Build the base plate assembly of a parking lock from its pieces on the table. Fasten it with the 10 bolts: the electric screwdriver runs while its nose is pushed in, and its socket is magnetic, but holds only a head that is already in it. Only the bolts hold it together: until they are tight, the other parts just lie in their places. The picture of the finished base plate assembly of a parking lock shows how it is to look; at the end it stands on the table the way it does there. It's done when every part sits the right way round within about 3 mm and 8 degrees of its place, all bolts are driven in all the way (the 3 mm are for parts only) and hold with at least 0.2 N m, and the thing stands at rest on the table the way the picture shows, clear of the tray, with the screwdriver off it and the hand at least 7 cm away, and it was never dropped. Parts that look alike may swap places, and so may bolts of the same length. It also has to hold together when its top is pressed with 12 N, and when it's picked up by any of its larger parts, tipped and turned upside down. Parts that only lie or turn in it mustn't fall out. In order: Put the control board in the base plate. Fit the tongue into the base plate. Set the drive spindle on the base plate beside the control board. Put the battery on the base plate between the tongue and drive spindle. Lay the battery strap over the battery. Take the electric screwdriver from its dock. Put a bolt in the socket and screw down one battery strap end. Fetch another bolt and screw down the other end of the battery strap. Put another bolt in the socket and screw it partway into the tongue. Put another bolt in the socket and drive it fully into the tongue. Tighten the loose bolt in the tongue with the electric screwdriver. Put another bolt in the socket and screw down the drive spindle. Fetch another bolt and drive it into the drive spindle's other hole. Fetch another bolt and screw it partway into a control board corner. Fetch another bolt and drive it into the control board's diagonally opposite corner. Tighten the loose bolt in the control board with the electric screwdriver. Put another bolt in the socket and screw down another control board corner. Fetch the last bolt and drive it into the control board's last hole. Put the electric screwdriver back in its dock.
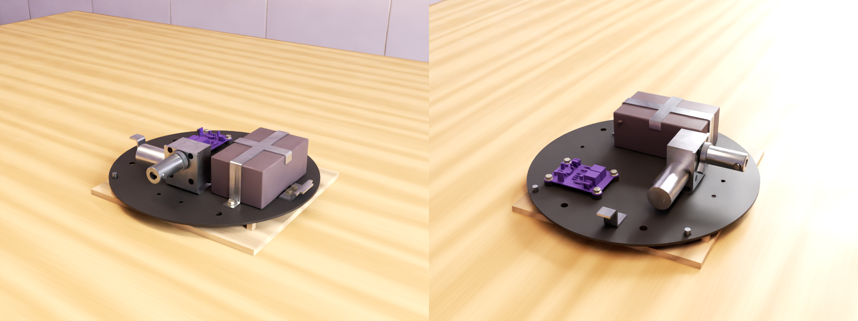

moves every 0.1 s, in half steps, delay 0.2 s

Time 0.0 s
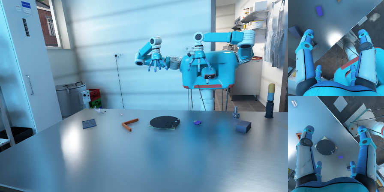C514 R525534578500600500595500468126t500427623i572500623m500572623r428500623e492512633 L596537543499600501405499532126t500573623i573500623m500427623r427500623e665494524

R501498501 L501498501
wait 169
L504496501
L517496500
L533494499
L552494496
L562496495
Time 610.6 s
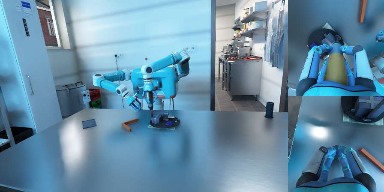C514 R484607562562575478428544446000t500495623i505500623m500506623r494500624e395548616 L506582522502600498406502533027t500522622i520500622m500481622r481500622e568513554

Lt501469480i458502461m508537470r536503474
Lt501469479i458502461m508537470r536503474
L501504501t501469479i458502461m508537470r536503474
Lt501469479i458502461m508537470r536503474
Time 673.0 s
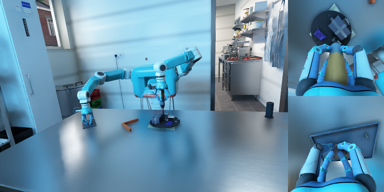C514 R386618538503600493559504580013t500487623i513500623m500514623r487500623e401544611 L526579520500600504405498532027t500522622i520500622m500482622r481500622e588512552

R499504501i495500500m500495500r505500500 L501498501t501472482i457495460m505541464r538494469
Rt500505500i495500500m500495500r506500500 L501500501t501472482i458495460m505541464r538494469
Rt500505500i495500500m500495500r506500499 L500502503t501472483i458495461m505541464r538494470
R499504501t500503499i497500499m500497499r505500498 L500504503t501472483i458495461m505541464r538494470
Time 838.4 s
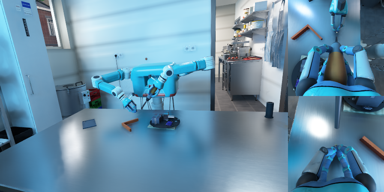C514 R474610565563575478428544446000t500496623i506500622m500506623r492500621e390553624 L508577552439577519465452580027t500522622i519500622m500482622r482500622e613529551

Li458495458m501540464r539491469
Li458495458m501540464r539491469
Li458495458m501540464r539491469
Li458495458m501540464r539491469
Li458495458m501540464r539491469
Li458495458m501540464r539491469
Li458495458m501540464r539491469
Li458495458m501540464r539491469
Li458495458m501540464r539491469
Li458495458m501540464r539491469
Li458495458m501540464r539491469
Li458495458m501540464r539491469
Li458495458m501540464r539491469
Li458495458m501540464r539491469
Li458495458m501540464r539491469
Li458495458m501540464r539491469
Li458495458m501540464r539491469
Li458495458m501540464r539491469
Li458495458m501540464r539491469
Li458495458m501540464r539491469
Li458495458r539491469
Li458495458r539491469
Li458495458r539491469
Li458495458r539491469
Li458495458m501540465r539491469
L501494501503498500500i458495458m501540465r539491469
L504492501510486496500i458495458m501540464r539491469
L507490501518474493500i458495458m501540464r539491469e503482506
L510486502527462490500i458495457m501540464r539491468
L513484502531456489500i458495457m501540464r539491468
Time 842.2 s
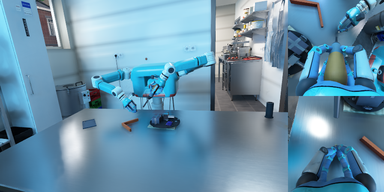C514 R474610565563575478428544446000t500496623i506500622m500506623r492500621e390553624 L513573552440578517426437525027t500522622i519500622m500482622r482500622e615522554

Li458495457m501540464r539491468
R503496500t500514491i480500486m500480486r517500489 Li458495458m501540465r539491469
R511492497t500515489i478500484m500478484r519500487 Li458495458m501540465r539491469
R521488493 Li458495458m501540465r539491469
R531484489 Li458495457m501540464r539491468
R535480488e522486471 Li458495457m501540464r539491468
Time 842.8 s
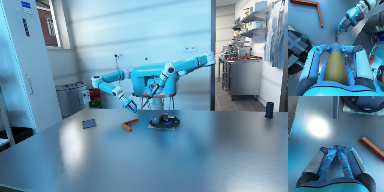C514 R476610564563575478428544446000t500496623i506500622m500506623r492500621e391552623 L512573552440578518426437526027t500522622i519500622m500482622r482500622e615522554

R531484492 Li458495458m501540465r539491469
R523488495500500500500 L501496501i458495458m501540465r539491469
R511492500 Li458495458m501540465r539491469
Li458495457m501540464r539491468
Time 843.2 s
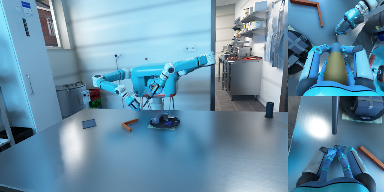C514 R483607561563575478428544446000t500496622i506500622m500506623r492500621e395550617 L513574552440578518426437526027t500522622i519500622m500482622r482500622e615522554

Li458495457m501540464r539491468
Li458495458m501540465r539491469
Li458495458m501540465r539491469
Li458495458m501540465r539491469
Li458495457m501540464r539491468
Li458495457m501540464r539491468
R501498501 Li458495458m501540465r539491469
Li458495458m501540465r539491469
Li458495458m501540465r539491469
Li458495457r539491468
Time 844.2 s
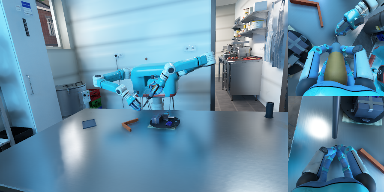C514 R484606561563575478428544446000t500496622i506500622m500506623r492500621e395550617 L513574552440578518426437526027t500522622i519500622m500482622r482500622e615522554

Li458495457r539491468
Li458495458m501540465r539491469
Li458495458m501540465r539491469
Li458495458m501540465r539491469
Li458495457r539491468
Li458495457r539491468
Li458495458m501540465r539491469
Li458495458m501540465r539491469
Li458495458m501540465r539491469
Li458495458m501540465r539491469
Li458495458m501540465r539491469
Li458495458m501540465r539491469
Li458495458m501540465r539491469
Li458495458m501540465r539491469
Li458495458m501540465r539491469
Li458495458m501540465r539491469
Li458495458m501540465r539491469
Li458495458m501540465r539491469
Li458495458m501540465r539491469
Li458495458m501540465r539491469
L499496501i458495458m501540465r539491469
L492500500i458495458m501540465r539491469
L486506500i458495458m501540465r539491469
L487506501i458495458m501540465r539491469
L491504503i458495458m501540465r539491469
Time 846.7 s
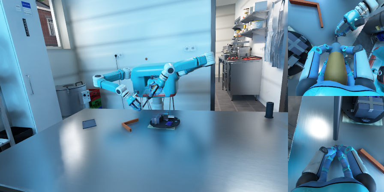C514 R483606561563575478428544446000t500496622i506500622m500506623r492500621e395550617 L511575552440578518426437526027t500522622i519500622m500482622r482500622e614522553

R500494503 L494504503i458495458m501540465r539491469
L496502504i458495458m501540465r539491469
L497500503i458495458m501540465r539491469
L499498504503496500500i458495457m501540465r539491468
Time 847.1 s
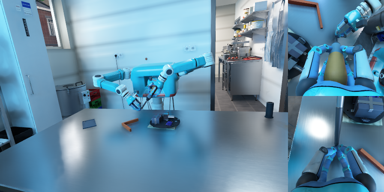C514 R483606561563575478428544446000t500496622i506500622m500506623r492500621e395550617 L509577552440578518426437526027t500522622i519500622m500482622r482500622e612523552

L500498503507490499500i458495457m501540465r539491468
L500498503513480496500i458495457m501540465r539491468
L499498504526464492500i458495457m501540465r539491469e493480504
Ri478500484 L499498504534452489500i458495457m501540465r539491469
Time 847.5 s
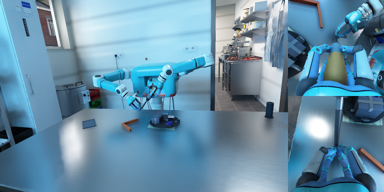C514 R483606561563575478428544446000t500496622i506500622m500506623r492500621e395550617 L509577552440578517423438512027t500522622i519500622m500482622r482500622e612522552

L499496504535450488500i458495457m501540465r539491469
L500494503535450488500i458495457m501540465r539491469
L499496501535448488500i458495457m501540465r539491469
L497496503535448488500i458495457m501540465r539491469
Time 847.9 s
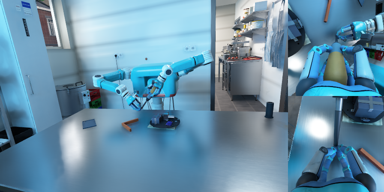C514 R483606561563575478428544446000t500496622i506500622m500506623r492500621e395550617 L508577553441579516422449465027t500522622i519500622m500482622r482500622e610518553

L497496503537448486500i458495457m501540465r539491469
L500496503540446486500i458495457m501540465r539491469
L500496503540442486500i458495457m501540465r539491469
L500496503524464490500i458495457m501540465r539491469
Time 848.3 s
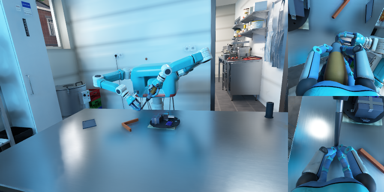C514 R483606561563575478428544446000t500496622i506500622m500506623r493500621e395550617 L508577553443581516441473424027t500522622i519500622m500482622r482500622e607514554

L500496503494508503500i458495457m501540465r539491469e499496499
L501496501469542511500i458495457m501540465r539491469
L504496501460554514500i458495457m501540465r539491469
L503500503460556514500i458495457m501540465r539491469
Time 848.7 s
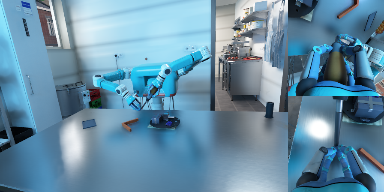C514 R483606561563575478428544446000t500496622i505500622m500506623r493500621e395550617 L508577553443581515438469428027t500522622i519500622m500482622r482500622e607512554

L501498499460554514500i458495457m501540465r539491469
L503496500460554514500i458495457m501540465r539491469
L501496501460556514500i458495457m501540465r539491469
L500496500460556514500i458495457m501540465r539491469
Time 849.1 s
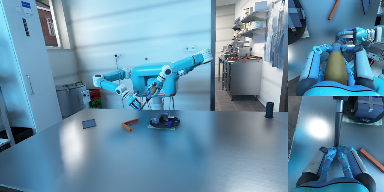C514 R483606561563575478428544446000t500496622i505500622m500506623r493500621e395550617 L509577553441579516420444478027t500522622i519500622m500482622r482500622e610518553

L500496500463554514500i458495457m501540465r539491469
L501496501469544511500i458495457m501540465r539491469
L501496501483522505500i458495457m501540465r539491469
Li458495457m501540465r539491469
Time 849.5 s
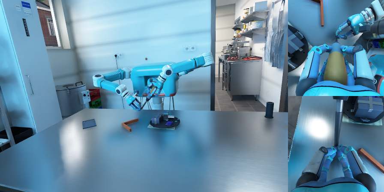C514 R483606561563575478428544446000t500496622i505500622m500506623r493500621e395550617 L509577552440578517425438521027t500522622i519500622m500482622r482500622e611523552

Li458495457m501540465r539491469
Li458495457m501540465r539491469
Li458495457m501540465r539491469
Rt500514491i481500486m500480486r516500489 Li458495457m501540465r539491469
R500498503t500512492i483500488m500482488r514500491 Li458495457m501540465r539491469
Rt500511493i484500490m500484489r512500492 Li458495457m501540465r539491469
R497500503t500510494i485500491m500485490r511500493 Li458495457m501540465r539491469
R494500503i486500491m500486491r511500494 L501496501i458495457m501540465r539491469
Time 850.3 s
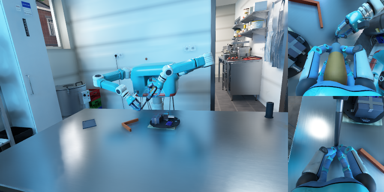C514 R483606561563575478429544446000t500496622i506500622m500506623r492500621e395550617 L508577552440578517425438522027t500522622i519500622m500482622r482500622e611523552

R493504504t500509494r510500494 Li458495457m501540465r539491469
R493504504i486500491 Li458495457m501540465r539491469
R497502503t500509495i487500492m500487492 Li458495457m501540465r539491469
R501500501r510500494 Li458495457m501540465r539491469
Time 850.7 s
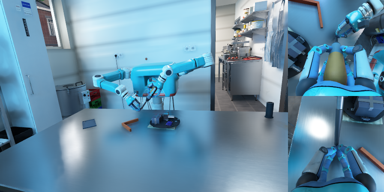C514 R482607562563575478428544446000t500497622i506500622m500506623r492500621e394550618 L508577552440578517425437522027t500522622i519500622m500482622r482500622e611523552

Li458495457m501540465r539491469
Rt500508495r510500495 Li458495457m501540465r539491469
Li458495457m501540465r539491469
Rt500509495i486500492m500485491r511500494 Li458495457m501540465r539491469
R496500504t500512493i483500489m500482488r515500491 Li458495457m501540465r539491469
R487506507t500512492i482500488m500481487r515500490 Li458495457m501540465r539491469
